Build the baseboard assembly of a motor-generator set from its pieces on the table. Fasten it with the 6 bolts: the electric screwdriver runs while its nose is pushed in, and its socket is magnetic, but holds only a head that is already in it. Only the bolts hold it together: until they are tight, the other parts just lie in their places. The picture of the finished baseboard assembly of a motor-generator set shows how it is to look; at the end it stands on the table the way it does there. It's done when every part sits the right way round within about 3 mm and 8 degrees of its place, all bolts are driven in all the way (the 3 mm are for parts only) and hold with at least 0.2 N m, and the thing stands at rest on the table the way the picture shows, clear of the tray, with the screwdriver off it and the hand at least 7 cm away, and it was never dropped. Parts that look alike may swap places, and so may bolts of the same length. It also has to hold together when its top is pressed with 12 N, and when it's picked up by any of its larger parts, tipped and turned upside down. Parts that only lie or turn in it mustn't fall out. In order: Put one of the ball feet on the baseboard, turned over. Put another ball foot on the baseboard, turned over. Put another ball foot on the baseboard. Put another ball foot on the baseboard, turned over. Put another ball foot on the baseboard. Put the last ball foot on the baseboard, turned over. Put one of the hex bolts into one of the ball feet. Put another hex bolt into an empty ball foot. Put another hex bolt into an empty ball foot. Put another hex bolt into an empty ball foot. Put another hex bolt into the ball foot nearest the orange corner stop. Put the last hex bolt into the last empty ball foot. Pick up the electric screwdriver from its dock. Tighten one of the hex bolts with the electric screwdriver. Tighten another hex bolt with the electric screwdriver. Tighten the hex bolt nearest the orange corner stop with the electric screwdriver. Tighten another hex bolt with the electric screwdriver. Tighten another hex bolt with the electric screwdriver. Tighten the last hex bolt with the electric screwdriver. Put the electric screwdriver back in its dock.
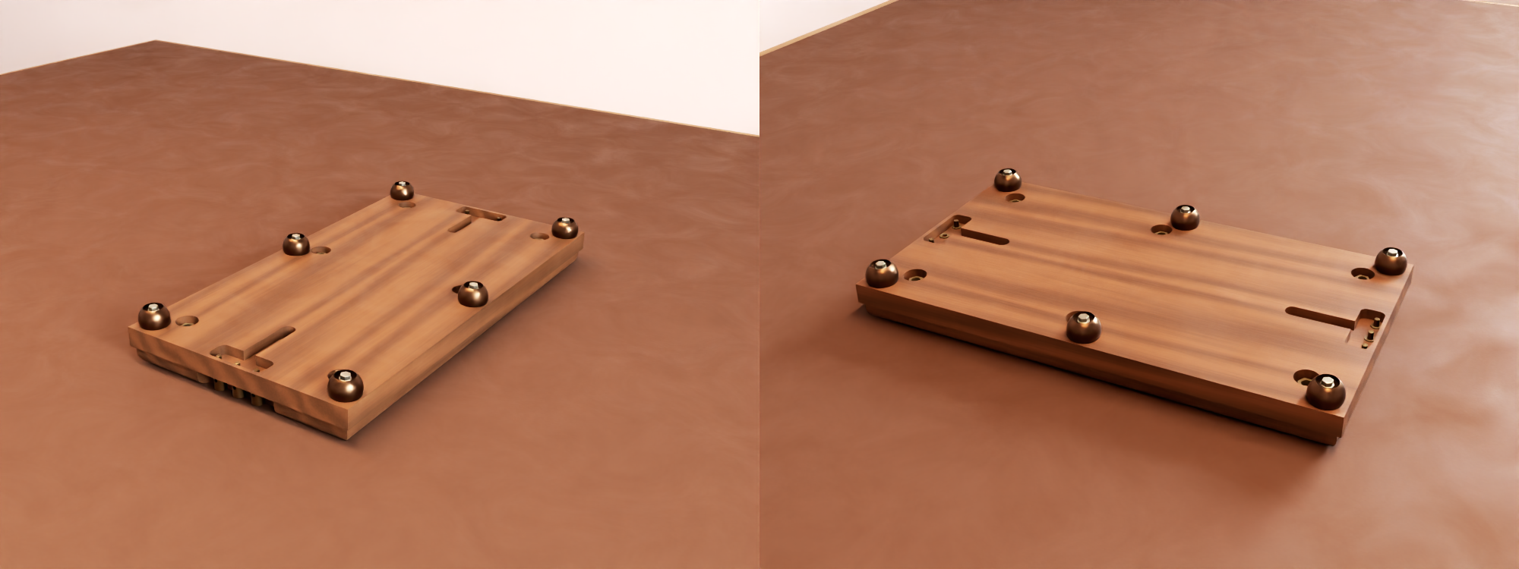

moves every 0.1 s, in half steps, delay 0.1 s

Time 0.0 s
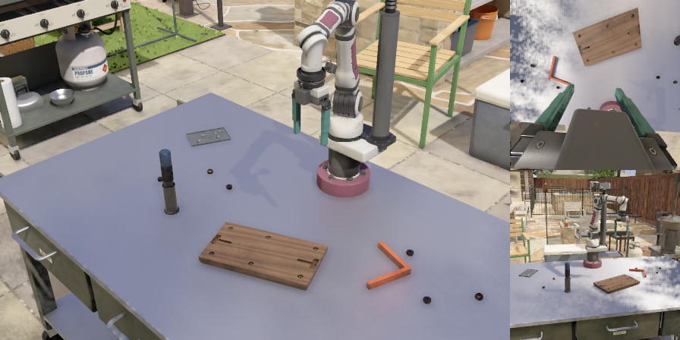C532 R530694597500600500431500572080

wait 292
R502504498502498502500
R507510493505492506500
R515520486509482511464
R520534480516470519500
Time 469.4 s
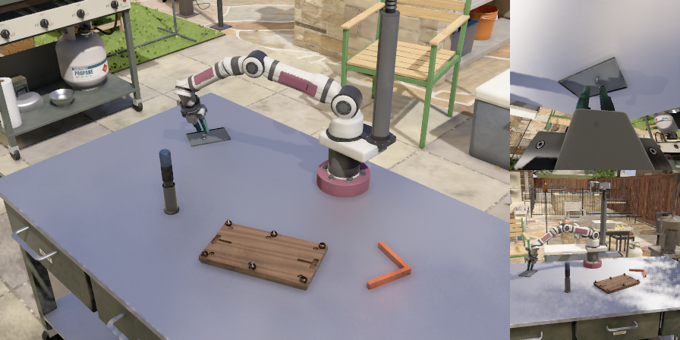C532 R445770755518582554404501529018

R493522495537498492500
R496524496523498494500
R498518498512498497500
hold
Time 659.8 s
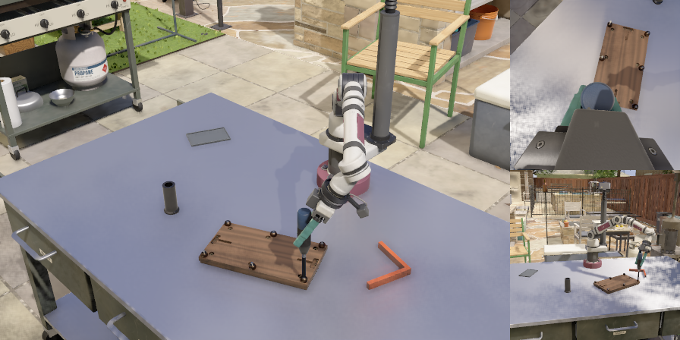C532 R520741555452587512525500597034

hold
hold
R502498500
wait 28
R500492500
R498486502
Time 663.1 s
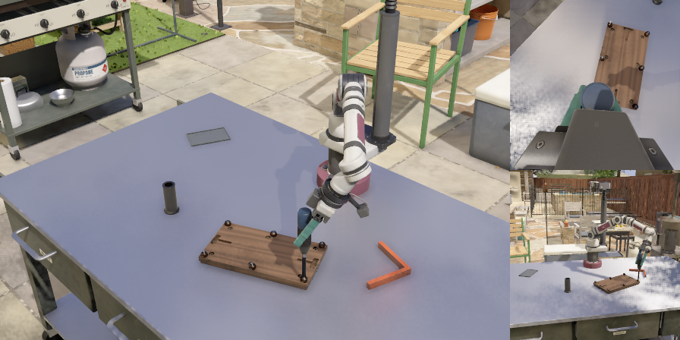C532 R520740555452587512525500597034

R489480507500504500500
R473476513502506500500
R456476520502510500500
R442478528500516500500
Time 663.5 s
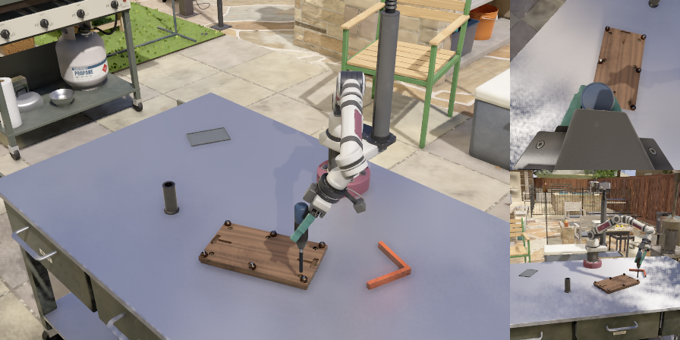C532 R516736557453587514528499596034

R423484538500520502500
R412490543502524502500
R415496538500522502500
R429500533500520502500
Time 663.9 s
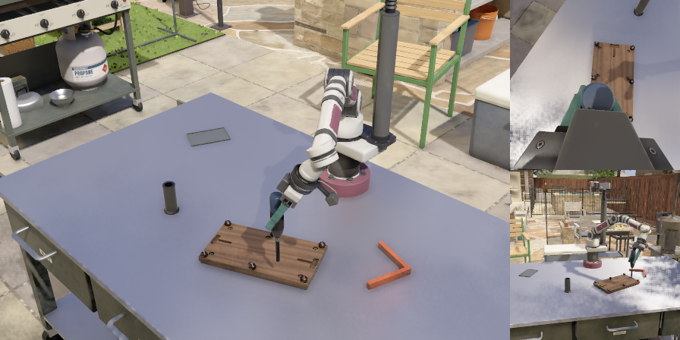C532 R499733565456587522543499590034

R446506525500516502500
R462510518498510502500
R479508508
R490506503500502500500
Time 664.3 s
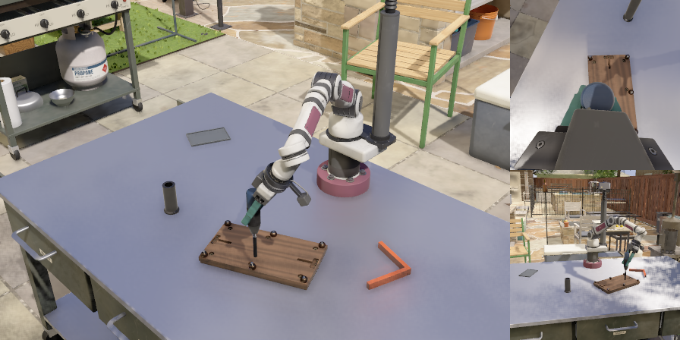C532 R489735570457587525551500586034

hold
R500500500
hold
hold
hold
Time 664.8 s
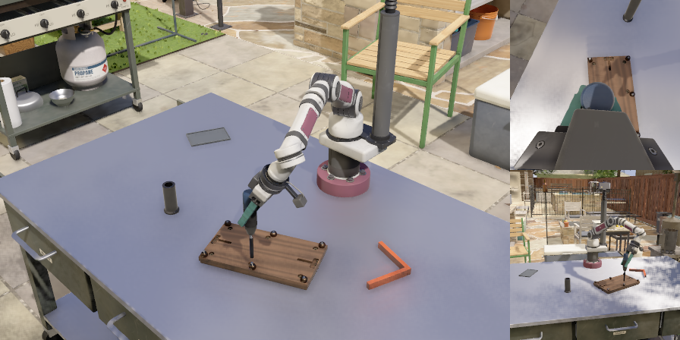C532 R488736571457587526552500585034

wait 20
R500502500500502500500
R500508498500504500500
R500510498500504500500
R500510498500504500500
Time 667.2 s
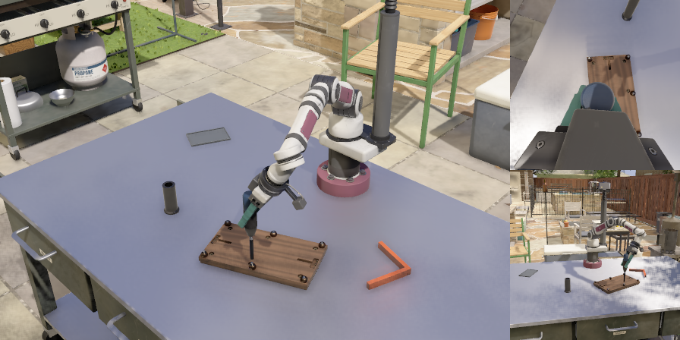C532 R488738570458587527554500584034

R498510500
R498508500
R500506500
R502504498
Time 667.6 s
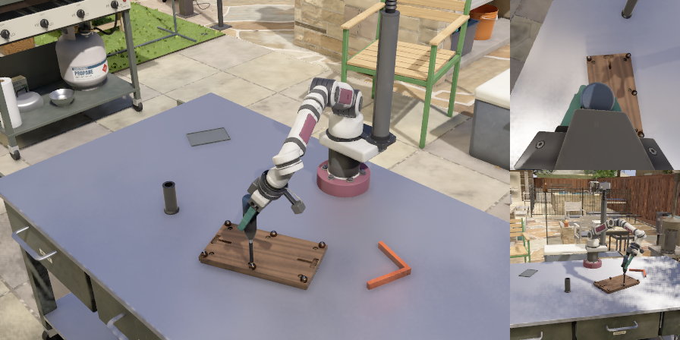C532 R488740570458587528555500584034

hold
hold
hold
hold
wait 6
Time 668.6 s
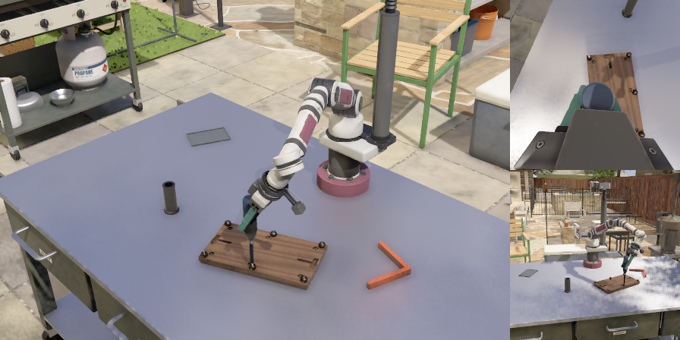C532 R488740570458587527555500584034

hold
hold
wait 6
R500496500
hold
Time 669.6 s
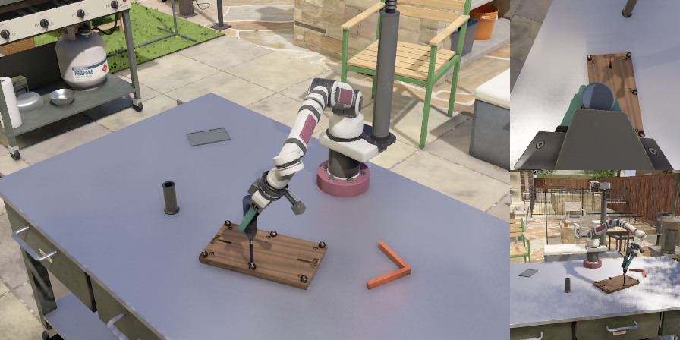C532 R488740570458587527555500584034

R500496502
R500498502500502500500
R500502500
hold
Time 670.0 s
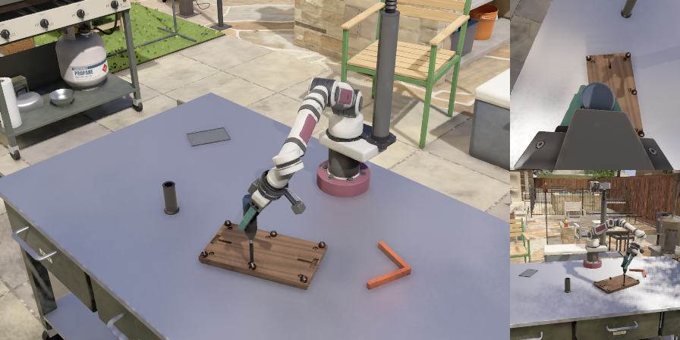C532 R488740570459587528556500583034

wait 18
R500498500
R500496500
R500496498500502500500
R500498498
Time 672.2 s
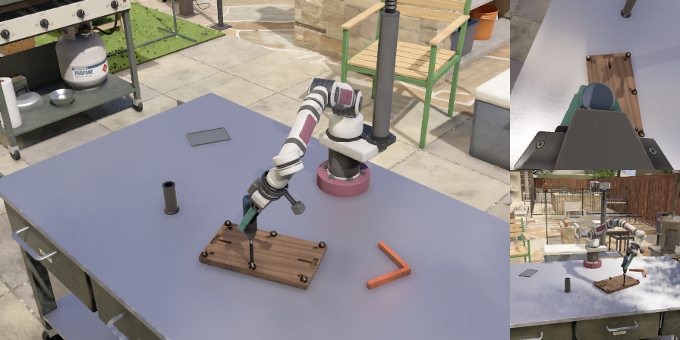C532 R488740570459587528556500583034

R500502500
hold
hold
hold
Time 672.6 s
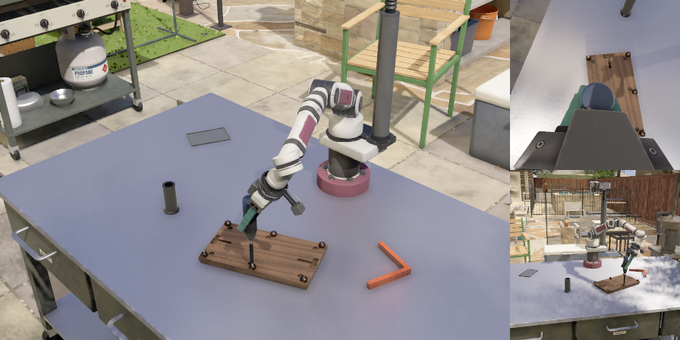C532 R488740570459587528556500583034

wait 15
R500498500
R498498500500498500500
R498498500500494500500
R500498500500494500500
R500500500500496500500
R500502500
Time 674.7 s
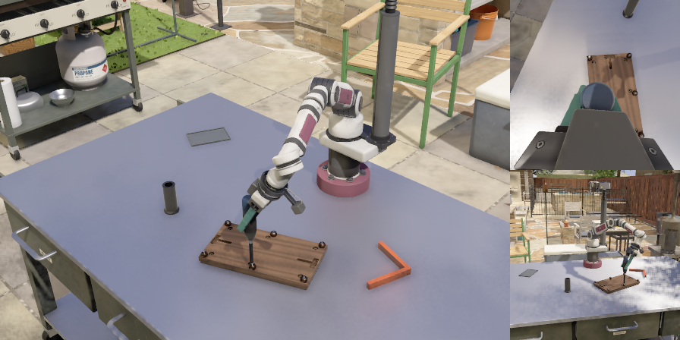C532 R488740570458587527553500584034

hold
hold
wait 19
R502502502
R502504502
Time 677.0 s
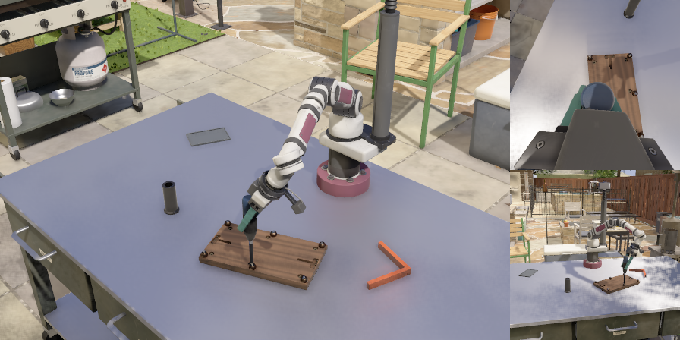C532 R488740570458587526553500585034

R502508502
R500508502
R500508502
hold
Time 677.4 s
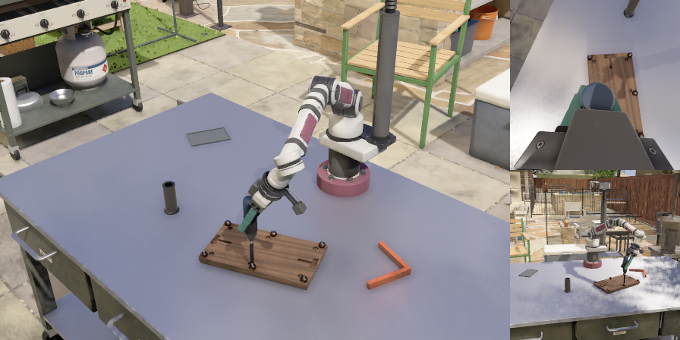C532 R488741570458587526553500585034

hold
hold
hold
hold
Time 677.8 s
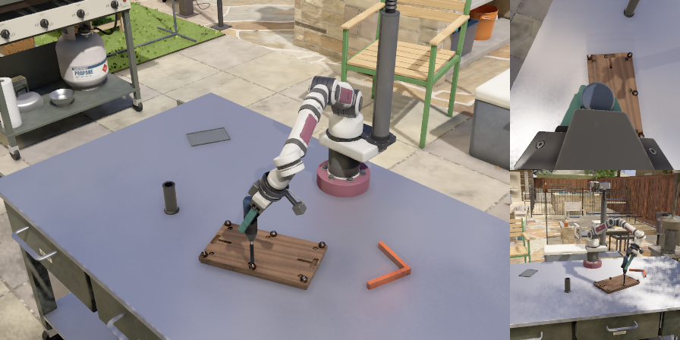C532 R488741570458587526553500585034

hold
hold
hold
hold
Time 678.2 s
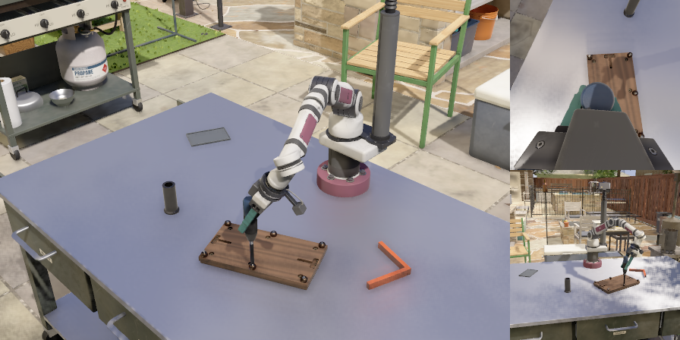C532 R488741570458587526553500585034

hold
hold
hold
hold
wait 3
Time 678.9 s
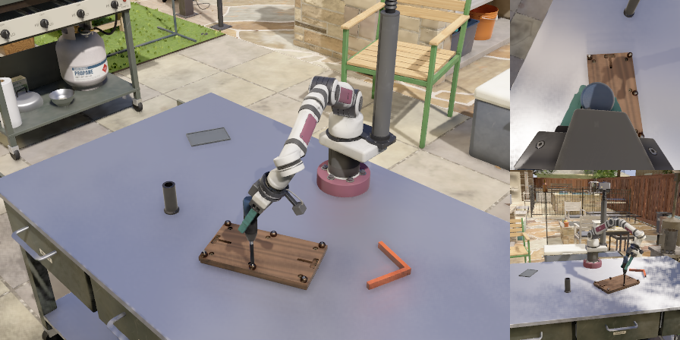C532 R488741570458587526553500585034

R500506502
R500508502
hold
R498506500
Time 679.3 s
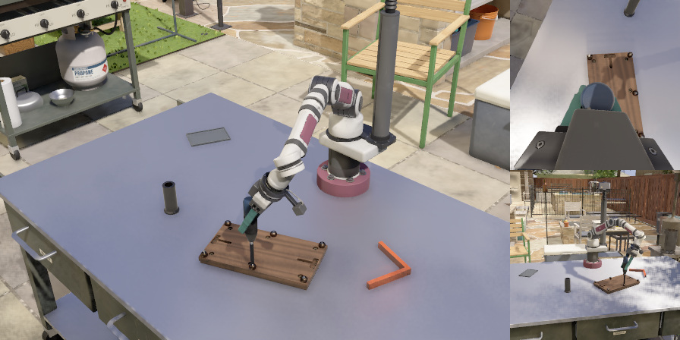C532 R488741570458587526553500585034

R498508500
hold
hold
R500508502
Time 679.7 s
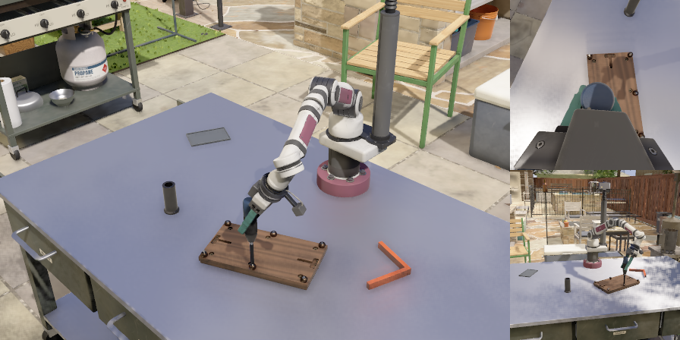C532 R488742570458587526553500585034

hold
hold
hold
R500508500
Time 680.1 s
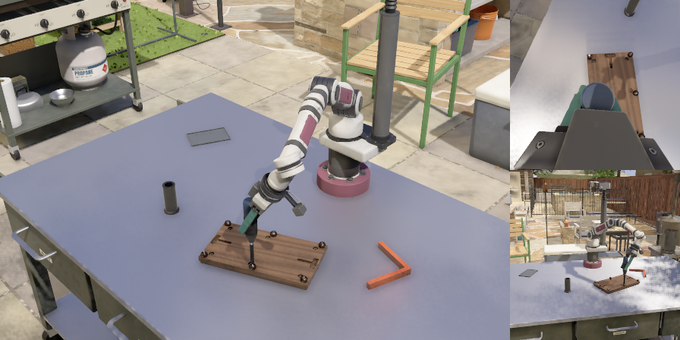C532 R488742570458587526553500585034

hold
R498508502
R498510502
hold
